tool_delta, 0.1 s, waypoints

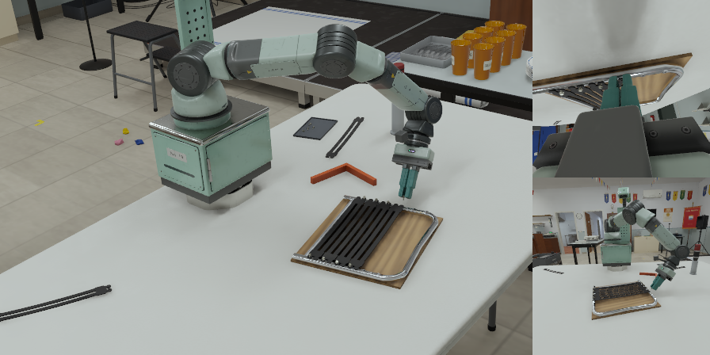R 286 961 1648, -29 80 -52, 87 0 -49, 6. Camera 1006, -4 47 88, 100 8 0

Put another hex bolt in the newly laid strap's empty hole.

R502500501500500500499
